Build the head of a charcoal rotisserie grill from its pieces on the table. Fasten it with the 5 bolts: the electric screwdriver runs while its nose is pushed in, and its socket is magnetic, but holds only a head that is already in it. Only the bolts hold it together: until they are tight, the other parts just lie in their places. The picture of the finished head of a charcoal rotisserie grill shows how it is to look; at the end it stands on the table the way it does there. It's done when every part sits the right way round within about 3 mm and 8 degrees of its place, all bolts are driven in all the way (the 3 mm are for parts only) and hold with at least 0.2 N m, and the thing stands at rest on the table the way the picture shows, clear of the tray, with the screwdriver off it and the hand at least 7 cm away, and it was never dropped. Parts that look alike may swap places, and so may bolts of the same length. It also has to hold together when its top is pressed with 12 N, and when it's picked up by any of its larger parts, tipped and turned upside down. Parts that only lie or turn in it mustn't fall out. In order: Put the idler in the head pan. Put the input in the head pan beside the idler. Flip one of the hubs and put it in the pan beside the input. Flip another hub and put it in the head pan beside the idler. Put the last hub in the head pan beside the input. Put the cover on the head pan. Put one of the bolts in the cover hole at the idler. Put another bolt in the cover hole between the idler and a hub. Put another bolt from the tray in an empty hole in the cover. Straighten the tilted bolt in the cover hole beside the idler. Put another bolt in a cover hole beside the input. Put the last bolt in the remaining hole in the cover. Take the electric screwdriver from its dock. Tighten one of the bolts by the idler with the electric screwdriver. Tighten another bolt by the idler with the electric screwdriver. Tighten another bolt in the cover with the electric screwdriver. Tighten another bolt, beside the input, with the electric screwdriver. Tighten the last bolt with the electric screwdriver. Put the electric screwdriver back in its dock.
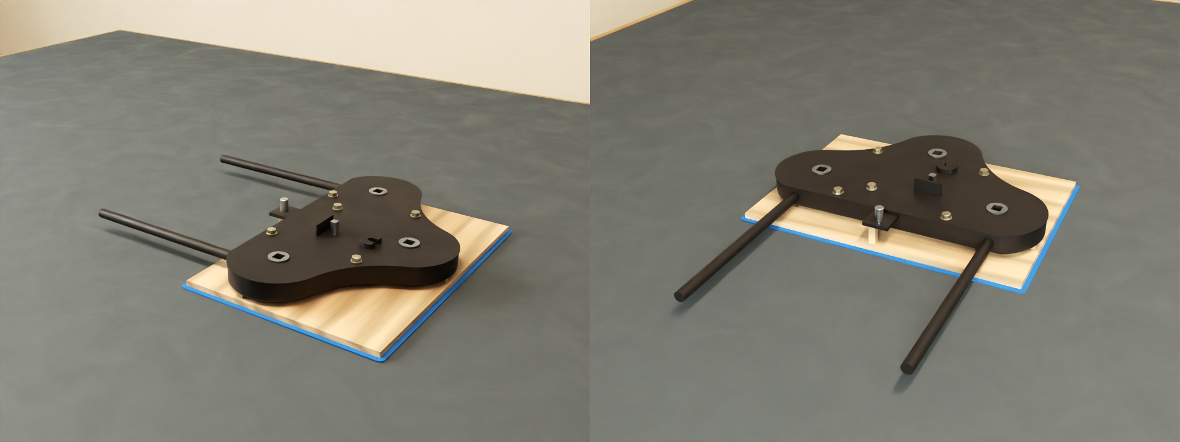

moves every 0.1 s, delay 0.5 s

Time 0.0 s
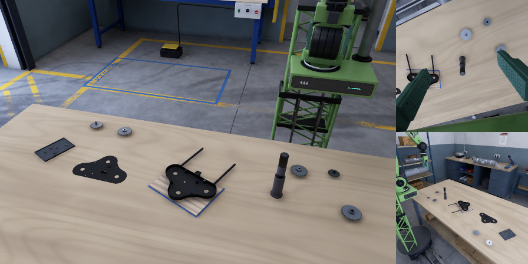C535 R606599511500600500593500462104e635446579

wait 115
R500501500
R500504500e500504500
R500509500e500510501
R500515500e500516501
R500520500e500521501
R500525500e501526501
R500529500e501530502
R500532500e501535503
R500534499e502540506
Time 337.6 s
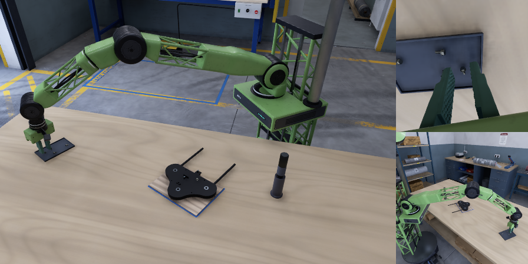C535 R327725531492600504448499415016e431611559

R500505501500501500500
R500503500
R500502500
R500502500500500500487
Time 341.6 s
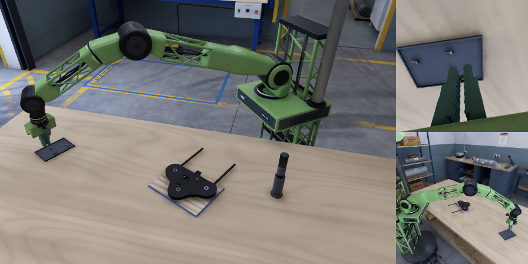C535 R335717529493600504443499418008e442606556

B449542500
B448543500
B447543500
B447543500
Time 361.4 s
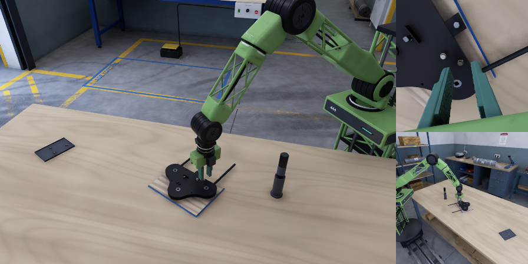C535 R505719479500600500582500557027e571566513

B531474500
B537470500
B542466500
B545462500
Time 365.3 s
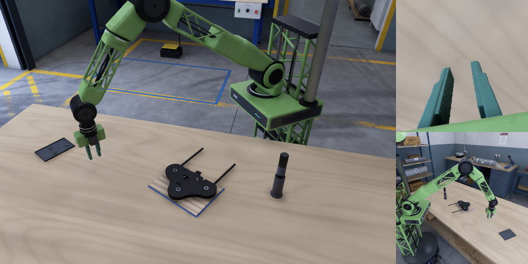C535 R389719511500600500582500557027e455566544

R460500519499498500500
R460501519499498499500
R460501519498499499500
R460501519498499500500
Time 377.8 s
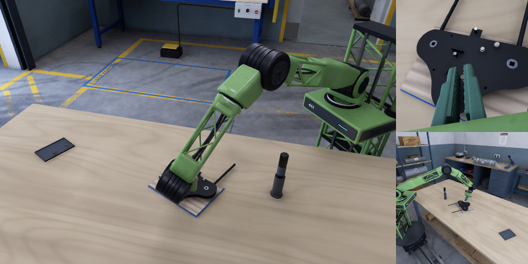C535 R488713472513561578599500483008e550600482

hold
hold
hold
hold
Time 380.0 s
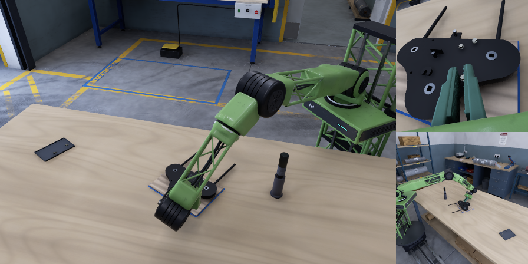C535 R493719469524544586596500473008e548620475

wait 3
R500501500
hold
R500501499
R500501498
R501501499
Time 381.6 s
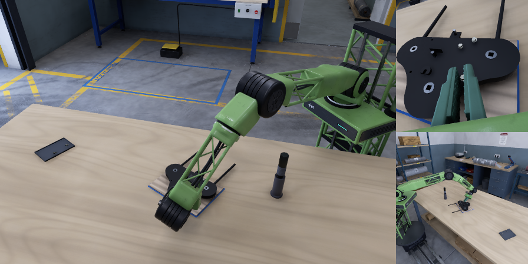C535 R494719469524545586596500473008e548620475

hold
R499500500
hold
R500500500
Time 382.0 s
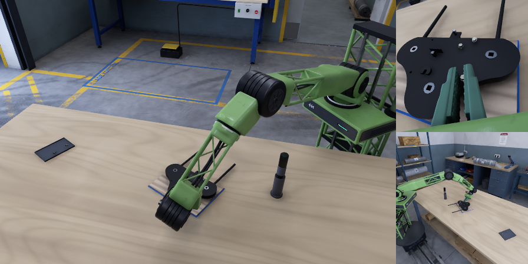C535 R494719469524545586596500473008e548620475

R501500500
hold
R501500500
R501500501
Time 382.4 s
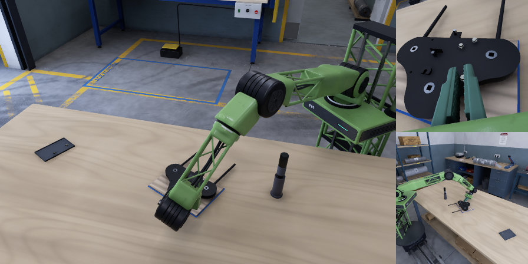C535 R493719469524545586596500473008e548620475

R501501501
R500502501
hold
hold
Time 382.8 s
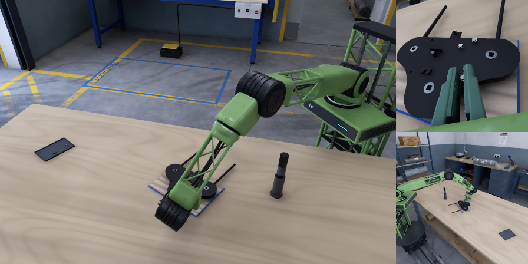C535 R493719469524545586596500473008e548620475

hold
hold
hold
hold
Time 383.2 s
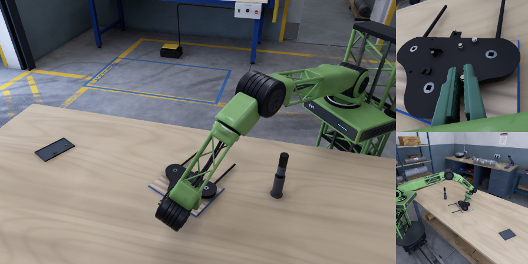C535 R493720469524545586596500473008e548620475

R500501501
hold
R500502501
hold
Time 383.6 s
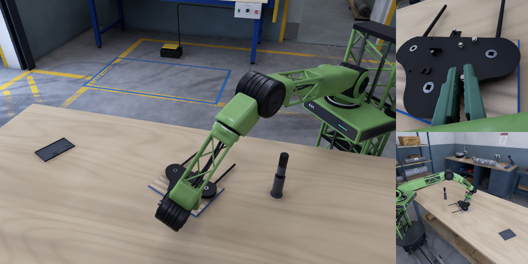C535 R493720469524545586596500473008e548620475

R500501501500500500514
R500500501500500500505
hold
hold
hold
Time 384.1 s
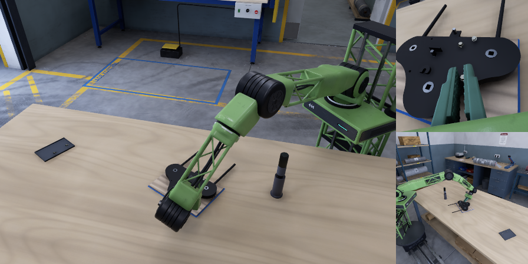C535 R493720469524545586596500473008e548621475

R500497500499500500500
R500495500496500501514
R500493499490500503500
R500494498483500504500
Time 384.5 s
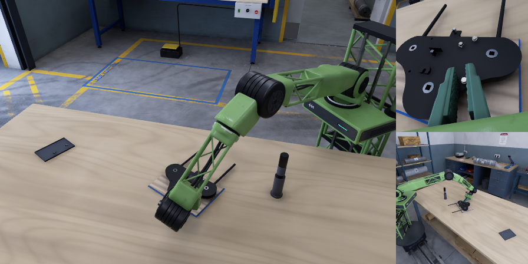C535 R493720469524545586596500473013e548621475

R499495497477500506500
R499496495472500508500
R499496494470500508500
R498494494469500508500
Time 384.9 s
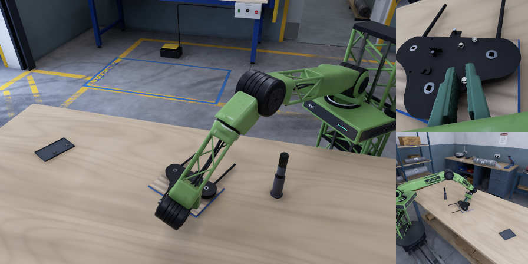C535 R493719469524547585596500473014e548618475

R498493493469500508500
R498489493469500507500
R498488494471500507500
R498488496476501506500
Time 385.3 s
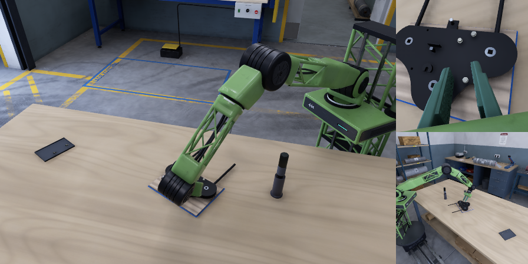C535 R493717468518574565596500473027e551597483

R499490497484501504500
R499494498491500502500
hold
R500499500
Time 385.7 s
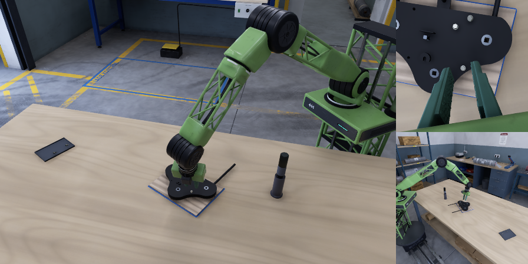C535 R492713464506598521596500474027e556568501

R500500500499500500500
hold
hold
hold
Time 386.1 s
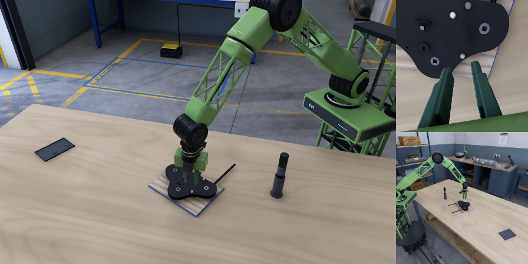C535 R492709463500600501596500473027e558562507

hold
hold
hold
hold
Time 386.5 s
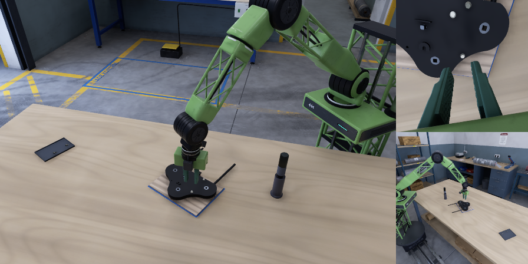C535 R492709464500600499596500473027e558561507

hold
hold
hold
hold
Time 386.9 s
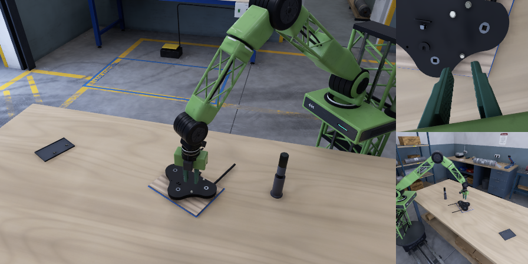C535 R492709464500600499596500473027e558561507

hold
hold
hold
hold
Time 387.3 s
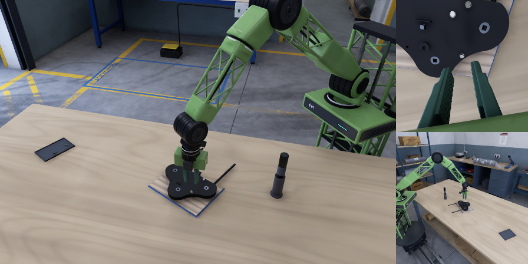C535 R492709464500600499596500473027e558561507

hold
hold
hold
hold
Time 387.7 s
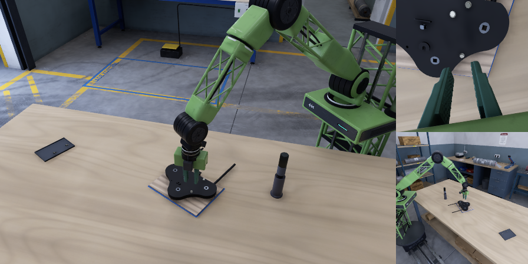C535 R492709464500600499596500473027e558561507

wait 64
R501500501500498500500
R503501503500494500500
R505504506500487500500
R509506511500479500500
R513508514500473500500
R514509516500470500500
R514510517501468500500
R514510517500467500500
R514509516500468500500
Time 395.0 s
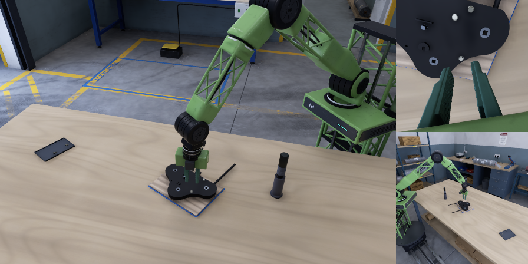C535 R493710465500600499599500483027e558561508

R512509516500470500500
R510508513500474500500
R507505510500482500500
R504502505501490500500
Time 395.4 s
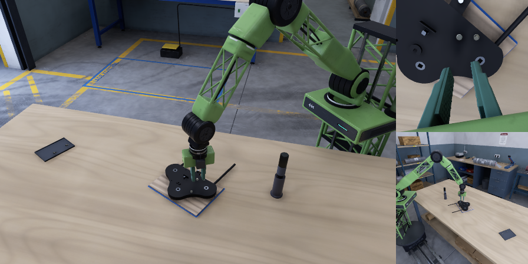C535 R499714472500600500596500528027e558559510

R502501502
hold
hold
hold
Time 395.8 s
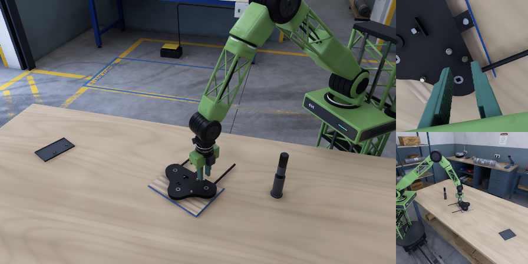C535 R505718479500600500572500570027e558557512

hold
hold
hold
hold
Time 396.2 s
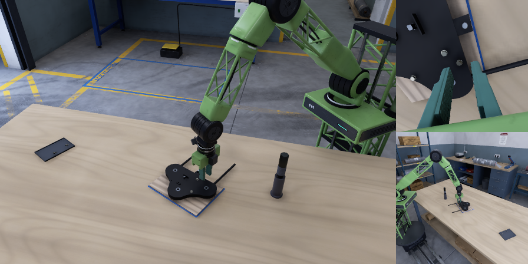C535 R506719479500600500568500574027e558557512

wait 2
R500500500500500500490
R500501500
R500503500
R500506500
R500508499
R500509499
R501508500
R501506500
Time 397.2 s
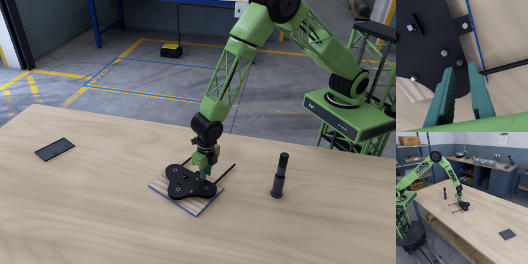C535 R506719479500600500568500574017e558557512

R500503500
R500502500
hold
R500500500
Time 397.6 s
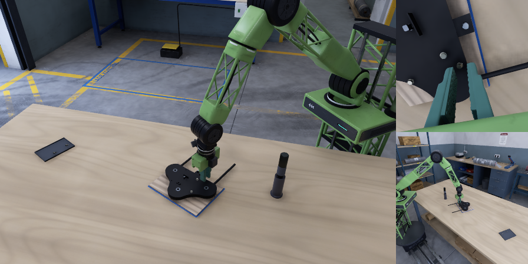C535 R506722479500600500568500574017e557560511

hold
hold
hold
hold
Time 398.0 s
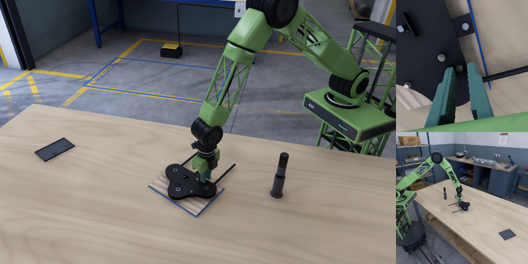C535 R506724479500600500568500574017e556561511

R499501500
hold
hold
R500500500499500500490
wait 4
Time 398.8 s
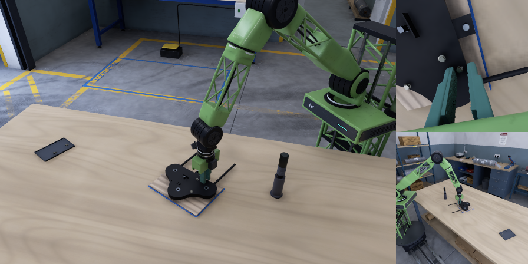C535 R506724479500600500568500574017e556561511

hold
hold
hold
hold
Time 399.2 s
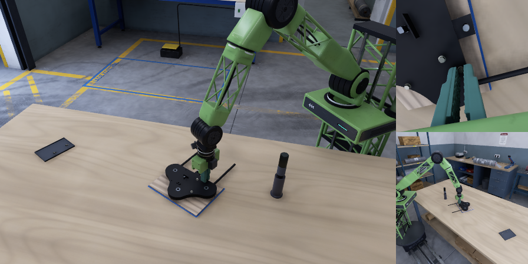C535 R506724479500600500568500574008e556561511

hold
hold
R500500500500500500505
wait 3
R500499500
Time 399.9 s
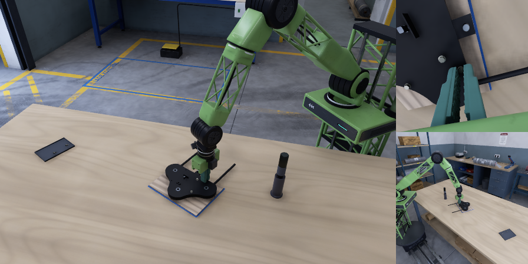C535 R506724479500600500568500574008e556561511

R500497500
R500494500500500500514
R500490500
R501489500
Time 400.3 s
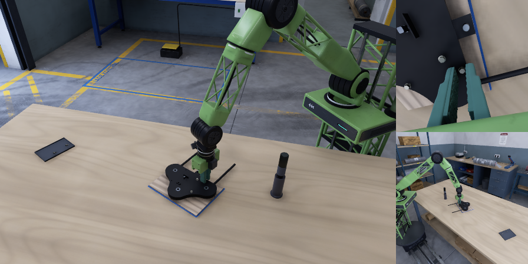C535 R506724479500600500568500574013e556561511

R501491500
R500495500
hold
hold
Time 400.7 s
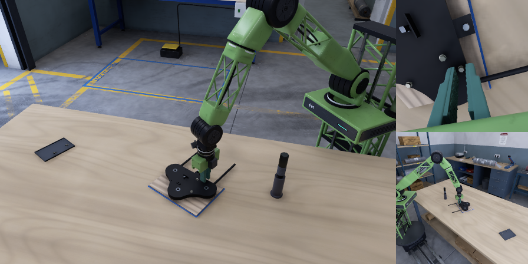C535 R506723479500600500568501574018e556560511

hold
hold
hold
hold
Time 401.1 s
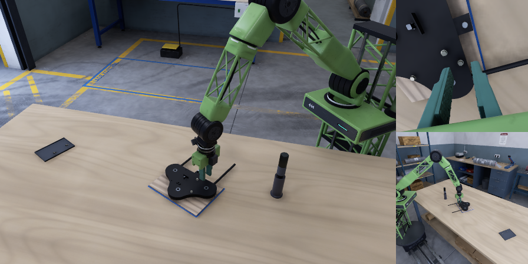C535 R506719479500600500568500574027e558557512

hold
hold
hold
hold
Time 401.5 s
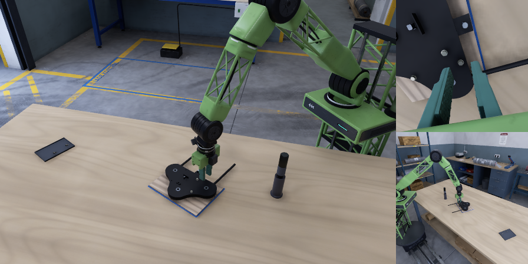C535 R506719479500600500568500574027e558557512

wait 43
R500499499 B502499500
B508494500
B517486500
R499501501 B526479500
B533472500
B540467500
B545463500
B548460500
B550459500
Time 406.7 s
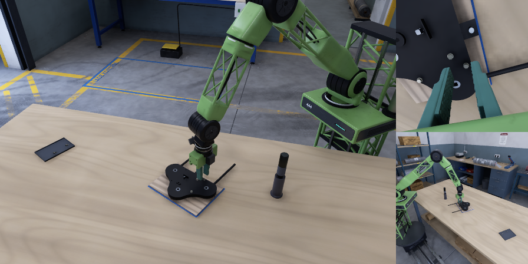C535 R502718480500600500568501574027e554557513

B549459500
B546461500
B542465500
B537470500
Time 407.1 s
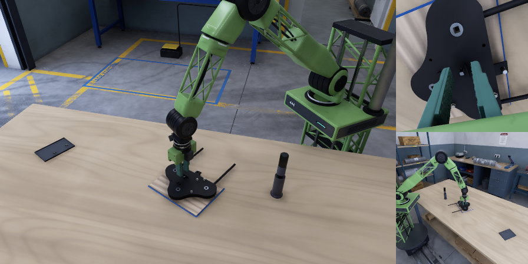C535 R480719486500600500568500574027e532557519

B531475500
B523481500
B513488500
hold
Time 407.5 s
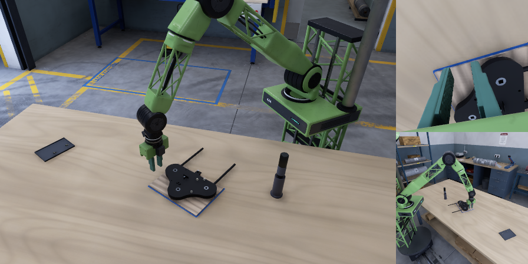C535 R453719494500600500568500573027e505557527

hold
hold
hold
hold
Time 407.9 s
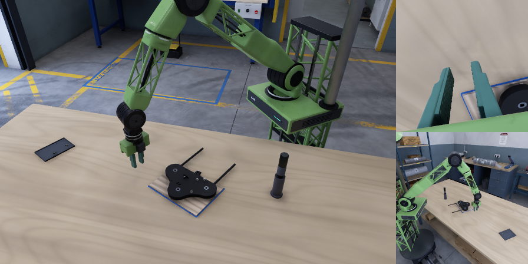C535 R435719498500600500568500574027e486557532

hold
hold
hold
hold
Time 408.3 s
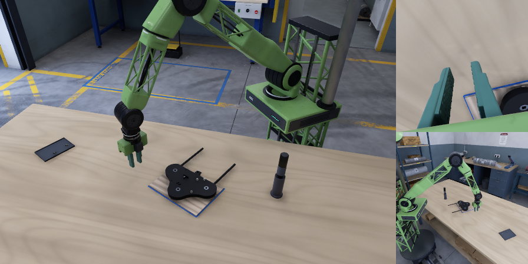C535 R435719499500600500568500574027e487557532

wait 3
R499500501500502500500
R497500502500505500500
R493500503500510500500
R488500505500517500500
R483500508500523500500
R479500510500529500500
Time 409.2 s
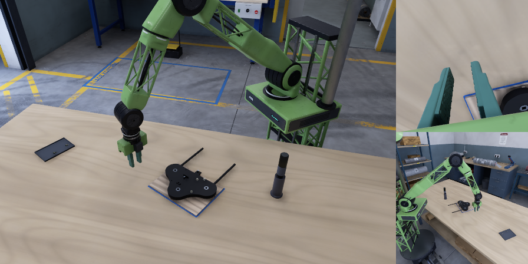C535 R434719499500600500569500573027e486557532

R476500511500533500500
R476500512499534500500
R476500511499534500500
R476500512500534500500
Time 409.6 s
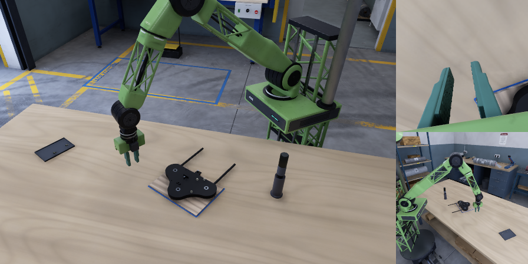C535 R430719501500600500581500558027e485558533

R476501511500534500500
R476500511500534500500
R476500511500534501500
R476500511499534501500
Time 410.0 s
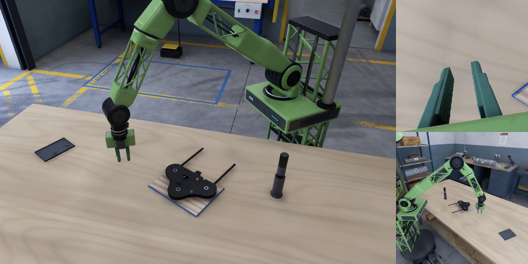C535 R420719506500600499599500512027e480561538

R475499512499534500500
R475499513500534500500
R476500511500534501500
R476500511500534501500
